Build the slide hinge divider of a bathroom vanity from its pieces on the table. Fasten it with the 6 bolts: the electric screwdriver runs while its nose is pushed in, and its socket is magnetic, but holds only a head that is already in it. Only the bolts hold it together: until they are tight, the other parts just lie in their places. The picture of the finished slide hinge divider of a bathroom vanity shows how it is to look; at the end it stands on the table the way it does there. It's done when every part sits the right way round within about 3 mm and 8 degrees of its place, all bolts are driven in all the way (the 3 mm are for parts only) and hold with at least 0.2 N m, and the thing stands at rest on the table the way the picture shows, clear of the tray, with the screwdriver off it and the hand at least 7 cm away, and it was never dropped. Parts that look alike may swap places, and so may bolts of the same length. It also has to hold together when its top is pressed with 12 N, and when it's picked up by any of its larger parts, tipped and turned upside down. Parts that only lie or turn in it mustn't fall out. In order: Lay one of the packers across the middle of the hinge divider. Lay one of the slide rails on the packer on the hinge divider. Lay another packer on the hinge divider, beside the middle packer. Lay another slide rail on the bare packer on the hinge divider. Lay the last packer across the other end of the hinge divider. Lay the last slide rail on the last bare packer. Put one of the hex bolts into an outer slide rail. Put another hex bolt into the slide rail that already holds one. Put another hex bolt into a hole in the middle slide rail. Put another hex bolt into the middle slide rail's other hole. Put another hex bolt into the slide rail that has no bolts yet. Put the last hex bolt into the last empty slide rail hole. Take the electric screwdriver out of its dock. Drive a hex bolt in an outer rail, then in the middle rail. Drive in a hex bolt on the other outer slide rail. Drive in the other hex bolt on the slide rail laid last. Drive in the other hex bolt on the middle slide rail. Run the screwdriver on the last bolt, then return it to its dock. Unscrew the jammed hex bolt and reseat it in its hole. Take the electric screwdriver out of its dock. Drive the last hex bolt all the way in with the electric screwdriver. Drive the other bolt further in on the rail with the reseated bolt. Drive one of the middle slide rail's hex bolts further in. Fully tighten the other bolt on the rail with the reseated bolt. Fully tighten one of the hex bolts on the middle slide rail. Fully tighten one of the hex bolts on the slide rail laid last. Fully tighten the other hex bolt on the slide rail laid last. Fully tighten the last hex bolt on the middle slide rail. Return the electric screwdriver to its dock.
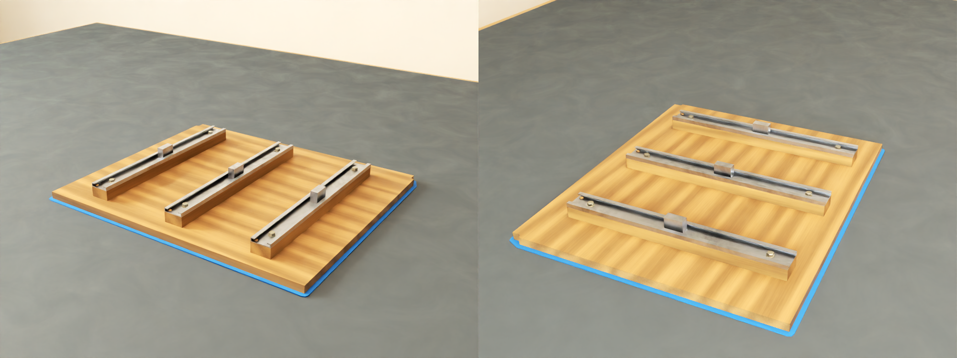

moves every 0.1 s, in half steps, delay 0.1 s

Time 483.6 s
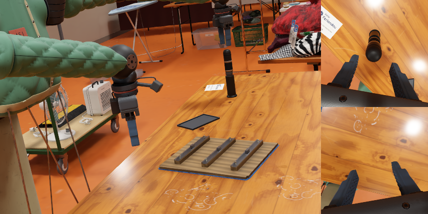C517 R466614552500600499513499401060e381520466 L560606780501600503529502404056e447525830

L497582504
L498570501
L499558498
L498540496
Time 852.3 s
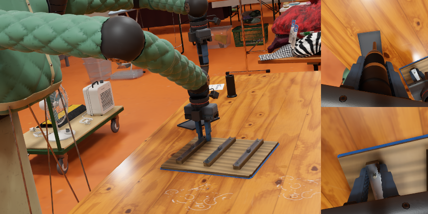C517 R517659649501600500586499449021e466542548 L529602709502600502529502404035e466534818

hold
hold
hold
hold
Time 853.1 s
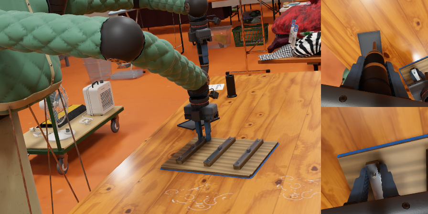C517 R517659649501600500586499449021e466543548 L529602709502600502529502404035e466534818

hold
hold
hold
hold
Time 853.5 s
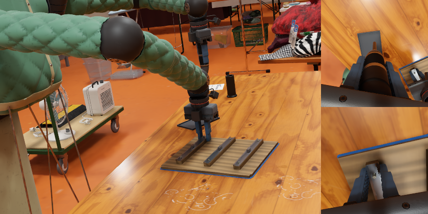C517 R517659648501600500586499449021e466543548 L529602709502600502529502404035e466534818

hold
hold
hold
hold
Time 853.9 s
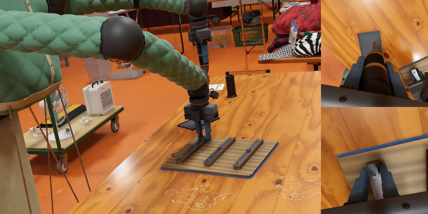C517 R517659648501600500586499449021e466543548 L529602709502600502529502404035e466534818

hold
hold
hold
R497500495
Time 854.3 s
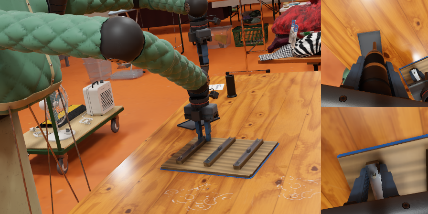C517 R517659648501600500586499449021e466543548 L529602709502600502529502404035e466534818

R499498494
hold
R502498495
R503498496
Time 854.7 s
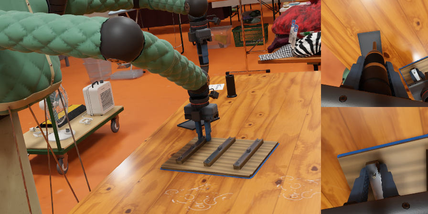C517 R517659648500600500586500449021e466543548 L529602709502600502529502404035e466534818

hold
hold
hold
hold
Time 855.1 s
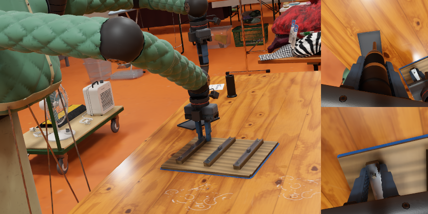C517 R517659649500600500586500449021e466543548 L529602709502600502529502404035e466534818

hold
hold
hold
hold
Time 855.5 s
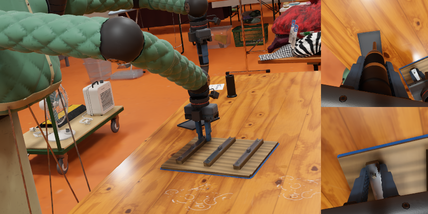C517 R517659649500600500586500449021e466543548 L529602709502600502529502404035e466534818

hold
hold
hold
hold
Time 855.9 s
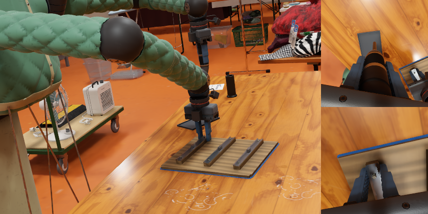C517 R517659649500600500586500449021e466543548 L529602709502600502529502404035e466534818

hold
hold
hold
hold
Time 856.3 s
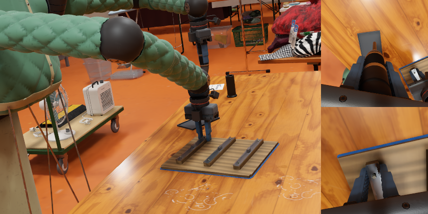C517 R517659649500600500586500449021e466543548 L529602709502600502529502404035e466534818

hold
hold
hold
hold
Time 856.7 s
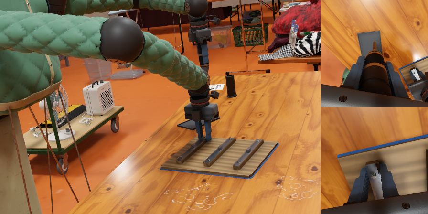C517 R517659649500600500586500448021e466543548 L529602709502600502529502404035e466534818

hold
hold
R499498498
R497498499
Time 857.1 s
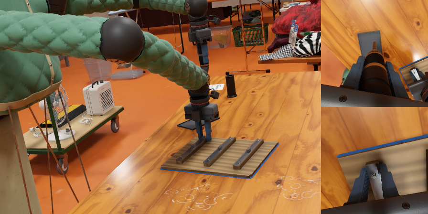C517 R517659649500600500586500448021e466543548 L529602709502600502529502404035e466534818

R497498499497500499515
R497498499498500501513
hold
hold
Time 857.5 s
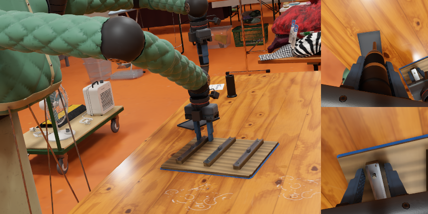C517 R517659648500600499586500448036e467543548 L529602709502600502529502404035e466534818

R497490499
R497476499
R497466499
R497462499
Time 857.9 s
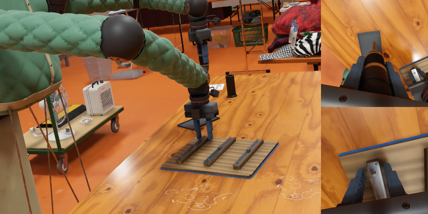C517 R517656648500600499586500448034e467542548 L529602709502600502529502404035e465534818

R497468499
R497482499
hold
hold
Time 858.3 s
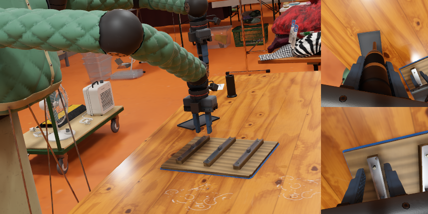C517 R517652649500600499586500448034e467538547 L529602709502600502529502404035e465534818

hold
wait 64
L501494506
L507490523
L516486544
